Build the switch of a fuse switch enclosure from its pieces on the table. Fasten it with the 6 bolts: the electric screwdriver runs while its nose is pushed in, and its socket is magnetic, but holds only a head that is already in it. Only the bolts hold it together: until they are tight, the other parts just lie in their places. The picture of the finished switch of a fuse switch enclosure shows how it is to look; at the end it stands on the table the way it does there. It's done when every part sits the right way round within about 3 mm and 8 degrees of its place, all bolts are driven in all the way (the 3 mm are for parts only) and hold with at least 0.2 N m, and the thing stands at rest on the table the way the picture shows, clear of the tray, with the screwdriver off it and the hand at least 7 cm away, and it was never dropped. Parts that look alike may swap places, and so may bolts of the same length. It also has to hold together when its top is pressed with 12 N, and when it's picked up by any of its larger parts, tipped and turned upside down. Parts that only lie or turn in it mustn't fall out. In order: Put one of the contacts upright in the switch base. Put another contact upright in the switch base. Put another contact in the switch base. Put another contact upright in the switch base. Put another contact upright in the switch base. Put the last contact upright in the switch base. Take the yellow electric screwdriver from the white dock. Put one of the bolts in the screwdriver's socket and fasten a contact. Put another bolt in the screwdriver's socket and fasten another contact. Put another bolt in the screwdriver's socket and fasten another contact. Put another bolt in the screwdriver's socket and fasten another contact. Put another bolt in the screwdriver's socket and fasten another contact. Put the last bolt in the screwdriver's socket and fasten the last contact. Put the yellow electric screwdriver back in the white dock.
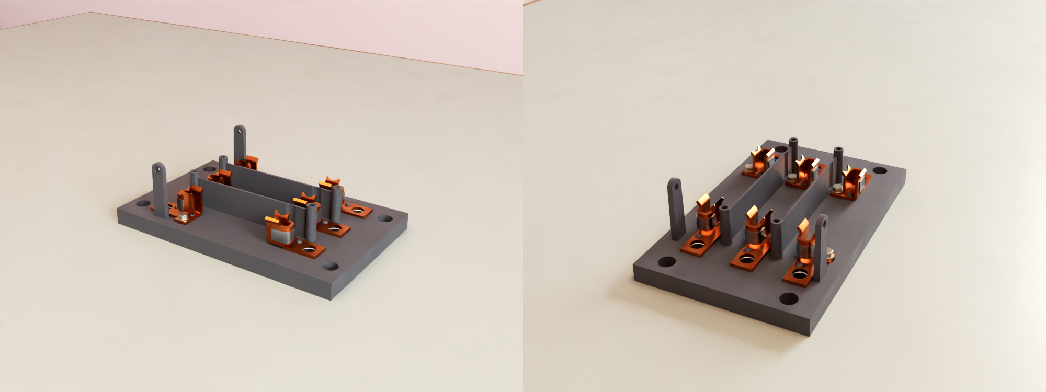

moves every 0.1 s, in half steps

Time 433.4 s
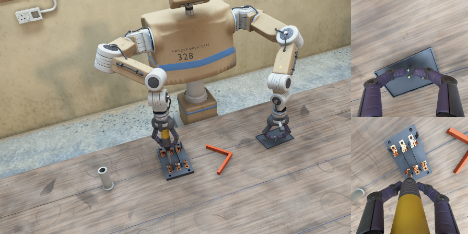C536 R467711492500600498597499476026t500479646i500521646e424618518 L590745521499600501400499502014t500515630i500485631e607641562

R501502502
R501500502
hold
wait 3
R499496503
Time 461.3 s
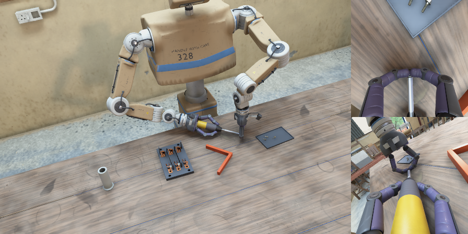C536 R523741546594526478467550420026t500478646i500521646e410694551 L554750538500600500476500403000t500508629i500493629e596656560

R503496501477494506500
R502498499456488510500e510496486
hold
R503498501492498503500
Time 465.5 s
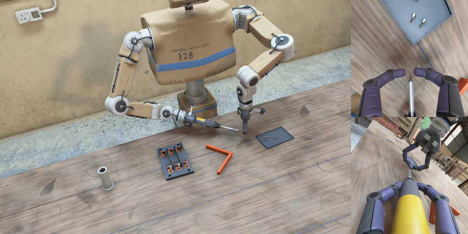C536 R520735546594525475491450414026t500478646i500521646e411691546 L557742537500600500476500403015t500516630i500485630e599649560

R498490504e500496490 L501498502
hold
hold
hold
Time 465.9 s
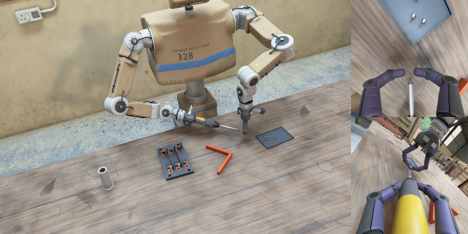C536 R520735546594525475491450414026t500478646i500521646e411690545 L558742537500600501476500403015t500516630i500485630e599649560

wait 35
Lt500499500
R495492496498496504500 L502496503500492500500
R488484489497492509500 L506494501500484500500
R474472476494488516500 L511492498500468500500e504490499
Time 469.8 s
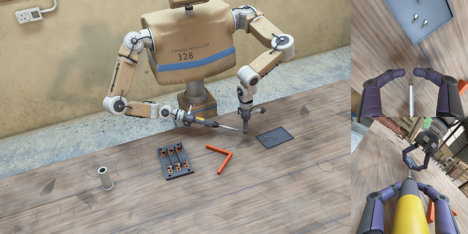C536 R519734545593528478495448414026t500478646i500521646e409688543 L558742537500600501481500402014t500515630i500485630e600649560

R465462466491482523500 L514490495499450498500e506480498
R453448452489472529500 L518486495499432498500
R446436445485464534500 L521484495500424500500e513490505
R439428442481460539500 L523482494500420500500e512482504
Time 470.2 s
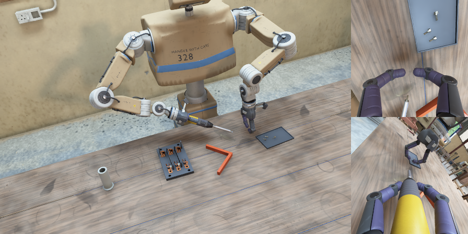C536 R510725537589544491520443420026t500478646i500521646e399667532 L561739536500600500525500403014t500515630i500485630e602646560

R436426442476458543500 L523480494499418498500
R431430445471456546500 L523482494499416498500e512484504
R431426445466454547500 L524480493498416501500
R433432454466456547500e515384490 L523484494500418500500e512488507
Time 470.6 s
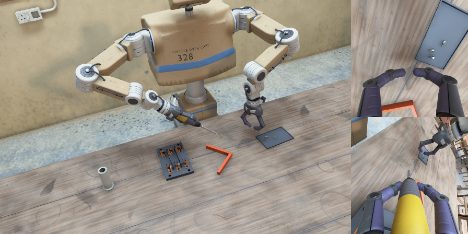C536 R495712525573568505559441445026t500478646i500521646e394639528 L566736534500600499575499433014t500515630i500485630e605643561

R437436463466458547500 L524484496500418500500e508482504
R437440470466456550500 L523484494500418500500
R434442474465452555500 L523484494500416500500e509486503
R434444474469452557500 L523486494500416500500e508486502
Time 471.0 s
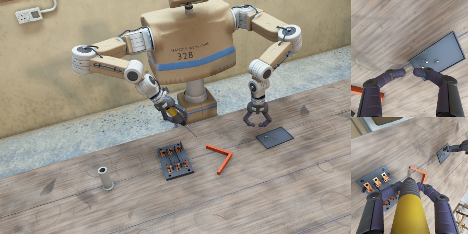C536 R481700518545589504588457481026t500478646i500521646e399619527 L571733532501600500599500486014t500515630i500485630e607640562

R433450475475452560500e574408496 L524488493499418498500
R441466477482456556500i500467483 L526494492499414498500e507492503
R454486482490466546500e574450488 L526500492500412500500
R469508490495478532500 L525506495500412500500
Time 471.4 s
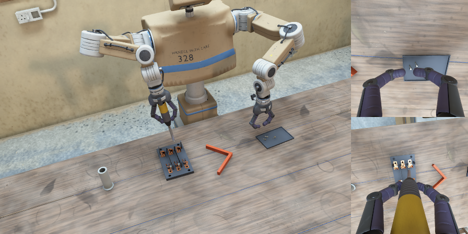C536 R468695513509600499599491513026t500478646i500521646e412605527 L576733531501600501589499546014t500515630i500485630e609638563

R484518494498486518500 L524504493500416500500
R493526500 L524512496500418500500
R498518501499498503500 L523506494499418498500
R499510503 L524508496499418498500
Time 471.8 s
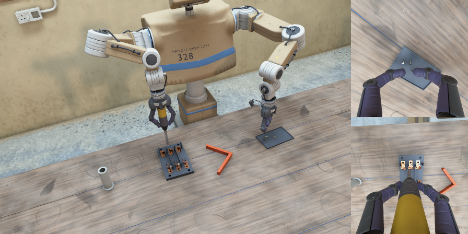C536 R465699512501600499598499519026t500478646i500521646e417605524 L581735529501600501547498588014t500515630i500485630e611642565

L524508496497418499500e505506504
L525508495498418501500
L524506493500418500500
L523512494500424500500
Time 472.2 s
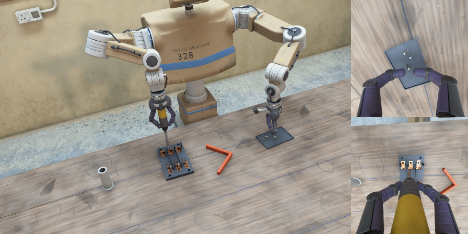C536 R465700512501600499598500519026t500478646i500521646e418605524 L586737527500600501489499599014t500515630i500485630e613644566

L518516495499436498500
L515522497499452498500
L509524499498470501500
L503522501498484501500
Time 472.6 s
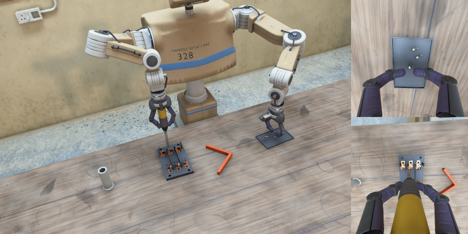C536 R465700512501600499598499519026t500478646i500521646e418605524 L589741526500600501455499589014t500515630i500485630e613649567

L501516502
L498510501
hold
hold
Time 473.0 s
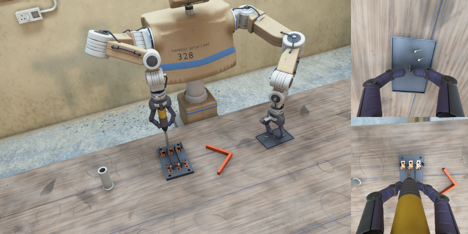C536 R465700512501600499598499519026t500478646i500521646e418605524 L589744526500600501452499588014t500515630i500485630e613651567

hold
hold
hold
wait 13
R499500503
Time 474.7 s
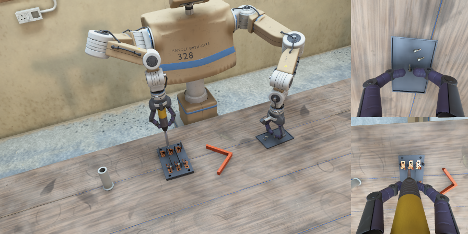C536 R465700512501600499598499519026t500478646i500521646e418605524 L589744526500600501452499588014t500515630i500485630e613651567

R501508504
R499518506
R497524507497500499500
R498522504
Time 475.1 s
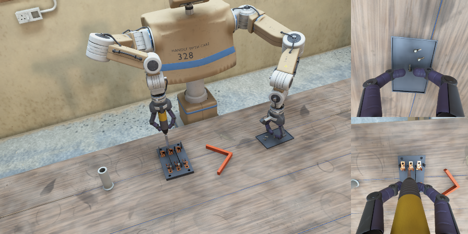C536 R465705512501600498598500519026t500478646i500521646e418608522 L589744526500600501452499588014t500515630i500485630e613651567

R499518503
R499512503
R499506503
hold
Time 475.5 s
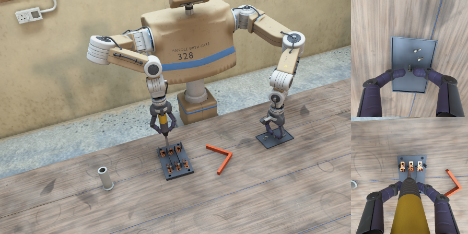C536 R465708512501600498598499519026t500478646i500521646e418610521 L589744526500600501452499588014t500515630i500485630e613651567

hold
hold
R502496503
hold
hold
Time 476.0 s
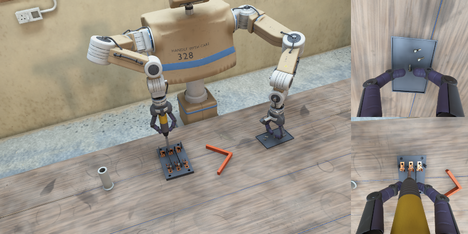C536 R465708513501600498598499519026t500478646i500521646e418611521 L589744526500600501452499588014t500515630i500485630e613651567

hold
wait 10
R499498503
R501502502
R502504503
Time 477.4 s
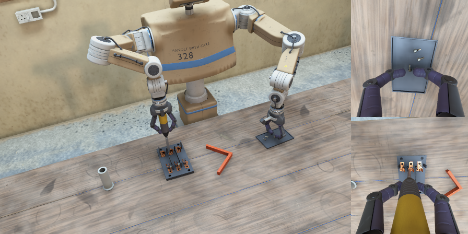C536 R465709513501600498598499519026t500478646i500521646e419611521 L589744526500600501452499588014t500515630i500485630e613651567

R504506502
R501506502
R501506502
R501504502502500499500
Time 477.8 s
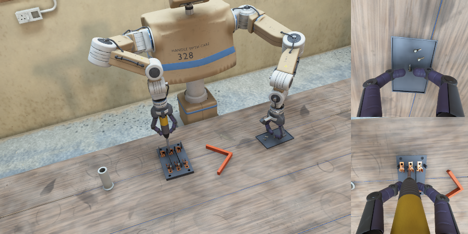C536 R466711512501600498598499519026t500478646i500521646e419612520 L589744526500600501452499588014t500515630i500485630e613651567

R501502502
R499498503
hold
hold
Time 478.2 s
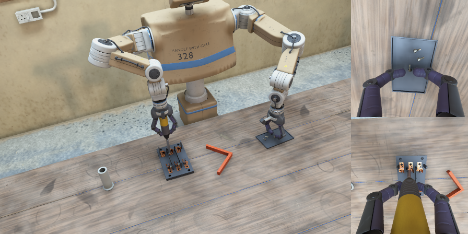C536 R466711512501600498598499519026t500478646i500521646e419613520 L589744526500600501452499588014t500515630i500485630e613651567

hold
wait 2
R498498501
hold
R500498500
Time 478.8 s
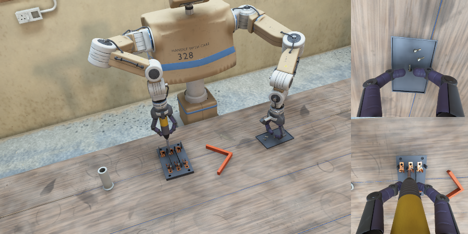C536 R465711512501600498598499519026t500478646i500521646e419613520 L589744526500600501452499588014t500515630i500485630e613651567

R501498502
R502498503
hold
R501498504
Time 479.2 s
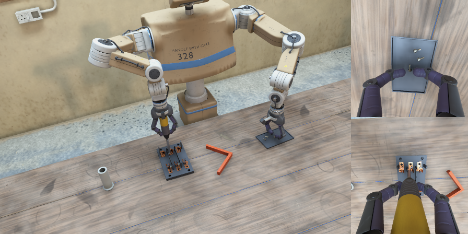C536 R466711512501600498598499519026t500478646i500521646e419613520 L589744526500600501452499588014t500515630i500485630e613651567

R499498506
hold
R498498504
R497498502
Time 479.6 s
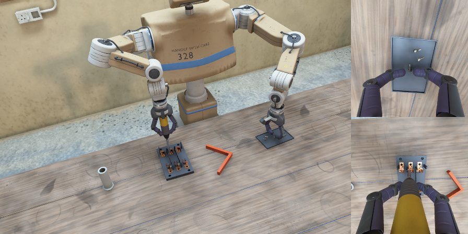C536 R465711513501600498598499519026t500478646i500521646e419613520 L589744526500600501452499588014t500515630i500485630e613651567

R496498501
R497498499
R500498500
hold
